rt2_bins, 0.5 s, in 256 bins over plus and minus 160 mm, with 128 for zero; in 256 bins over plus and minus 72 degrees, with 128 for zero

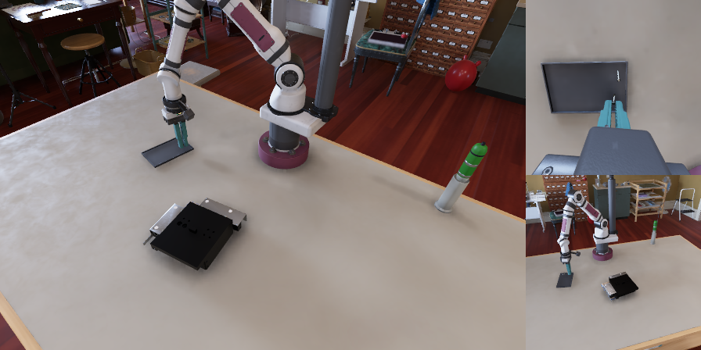R 194 -281 27, 1 -1 -100, -96 30 -1, 6. Camera 693 424 652, -59 -43 -68, -60 80 1

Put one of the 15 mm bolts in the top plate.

0 173 173 160 159 115 116 254
